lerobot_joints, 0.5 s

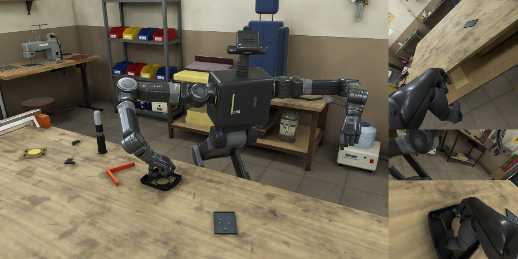R joints 50 102 -66 102 134 -71 -96, 272 -453 10, -14 1 -99, 9 100 0, 24, tips 16 20 107, 16 74 108, 6 45 63, -10 43 56, -22 42 51. L joints 96 76 -79 113 97 -61 -9, 471 284 133, 0 0 -100, -71 71 0, 31, tips 16 -15 108, 16 -79 108, 6 -44 74, -10 -40 66, -21 -39 59. Torso joints 181. Base. Camera 1474 -632 734, -89 24 -39, 27 96 -2
{"right_j1.pos": 49.8, "right_j2.pos": 102.0, "right_j3.pos": -66.1, "right_j4.pos": 102.2, "right_j5.pos": 134.5, "right_j6.pos": -71.3, "right_j7.pos": -96.4, "right_grip.pos": 25, "right_thumb_x.pos": 16.1, "right_thumb_y.pos": 19.9, "right_thumb_z.pos": 107.4, "right_index_x.pos": 16.4, "right_index_y.pos": 73.8, "right_index_z.pos": 107.6, "right_middle_x.pos": 6.2, "right_middle_y.pos": 44.8, "right_middle_z.pos": 62.7, "right_ring_x.pos": -10.3, "right_ring_y.pos": 43.2, "right_ring_z.pos": 55.9, "right_little_x.pos": -22.1, "right_little_y.pos": 41.6, "right_little_z.pos": 50.8, "left_j1.pos": 95.9, "left_j2.pos": 75.6, "left_j3.pos": -79.0, "left_j4.pos": 112.9, "left_j5.pos": 97.4, "left_j6.pos": -60.7, "left_j7.pos": -8.8, "left_grip.pos": 32, "left_thumb_x.pos": 16.0, "left_thumb_y.pos": -15.0, "left_thumb_z.pos": 107.6, "left_index_x.pos": 15.7, "left_index_y.pos": -78.6, "left_index_z.pos": 108.2, "left_middle_x.pos": 6.2, "left_middle_y.pos": -43.6, "left_middle_z.pos": 74.0, "left_ring_x.pos": -9.6, "left_ring_y.pos": -40.0, "left_ring_z.pos": 65.8, "left_little_x.pos": -21.2, "left_little_y.pos": -38.8, "left_little_z.pos": 59.5, "t1.pos": 181.0, "forward.pos": 0.0, "left.pos": 0.0, "turn_left.pos": 0.0}

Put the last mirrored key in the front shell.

{"right_j1.pos": 50.0, "right_j2.pos": 102.5, "right_j3.pos": -65.7, "right_j4.pos": 102.5, "right_j5.pos": 134.6, "right_j6.pos": -71.8, "right_j7.pos": -96.2, "right_grip.pos": 30, "right_thumb_x.pos": 15.9, "right_thumb_y.pos": 16.6, "right_thumb_z.pos": 106.9, "right_index_x.pos": 16.3, "right_index_y.pos": 75.8, "right_index_z.pos": 107.6, "right_middle_x.pos": 6.2, "right_middle_y.pos": 43.8, "right_middle_z.pos": 68.7, "right_ring_x.pos": -10.3, "right_ring_y.pos": 42.3, "right_ring_z.pos": 59.9, "right_little_x.pos": -21.3, "right_little_y.pos": 39.6, "right_little_z.pos": 54.8, "left_j1.pos": 95.9, "left_j2.pos": 75.6, "left_j3.pos": -79.0, "left_j4.pos": 112.9, "left_j5.pos": 97.4, "left_j6.pos": -60.6, "left_j7.pos": -8.8, "left_grip.pos": 33, "left_thumb_x.pos": 16.0, "left_thumb_y.pos": -14.9, "left_thumb_z.pos": 107.7, "left_index_x.pos": 15.4, "left_index_y.pos": -78.7, "left_index_z.pos": 108.2, "left_middle_x.pos": 6.2, "left_middle_y.pos": -43.6, "left_middle_z.pos": 74.1, "left_ring_x.pos": -9.6, "left_ring_y.pos": -40.0, "left_ring_z.pos": 65.4, "left_little_x.pos": -21.1, "left_little_y.pos": -38.8, "left_little_z.pos": 59.5, "t1.pos": 181.0, "forward.pos": 0.2, "left.pos": 0.1, "turn_left.pos": 0.0}
